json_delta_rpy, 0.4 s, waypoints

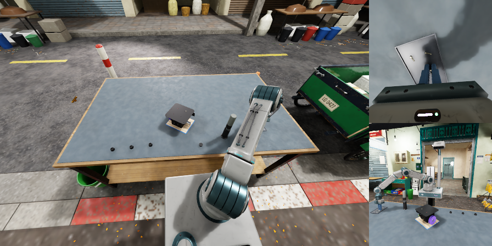R 532 -454 15, 3 0 -100, 19 98 0, 6. Base. Camera -1 142 753, 62 -6 -78, -10 -99 0

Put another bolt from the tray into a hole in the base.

{"arm": {"position": {"x": -0.7, "y": 15.8, "z": 27.1}, "rotation": {"roll": 0.3, "pitch": 2.5, "yaw": 3.0}, "grip": 0.00}}
